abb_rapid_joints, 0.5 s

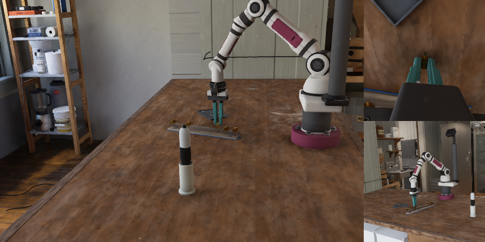R joints 22 45 104 -9 37 68, 376 -150 16, 0 0 -100, -99 16 0, 11. Camera 206 1356 516, 20 -93 -31, -98 -20 -4
MoveAbsJ [21.8,44.7,103.7,-9.2,36.7,67.8], vmax, fine, tool0;
g_MoveTo 10.7;

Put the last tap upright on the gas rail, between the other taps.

MoveAbsJ [21.6,43.1,103.9,-9.7,38.3,67.6], vmax, fine, tool0;
g_MoveTo 7.8;
